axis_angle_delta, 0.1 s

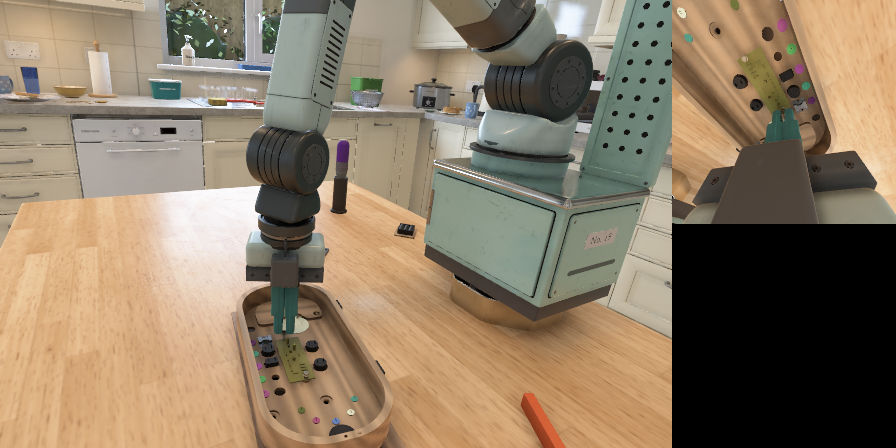R 419 -24 51, -1 -2 -100, 91 -42 0, 5. Camera 606 414 370, -47 -81 -35, -87 48 7

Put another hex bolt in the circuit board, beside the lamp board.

position: 0.0 0.0 -0.3; gripper: 0.5
